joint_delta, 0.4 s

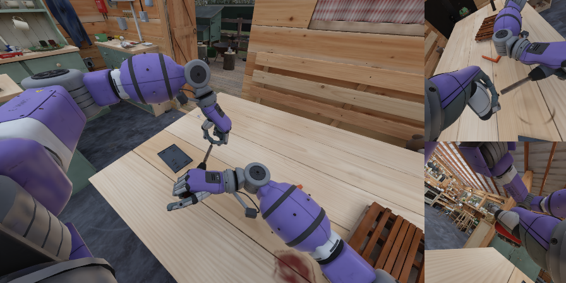R joints 74 6 -75 86 -52 58 98, 256 230 118, -49 58 -65, -40 51 76, 0, tips 67 94 79, 22 42 81, 4 38 76, -12 36 69. L joints 110 67 -80 105 104 -75 -34, 454 251 161, -16 19 -97, -30 92 23, 0, tips 19 -41 106, 20 -53 108, 7 -45 63, -10 -43 56. Torso joints 383. Base. Head 36 44. Camera 168 48 506, 59 42 -69, 58 -81 0

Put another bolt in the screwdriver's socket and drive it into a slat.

R502501499503498498502500t496502501i500500494m501501493r500502493 L499502500508498502505500t500494496i500505497r500500500 B500500500
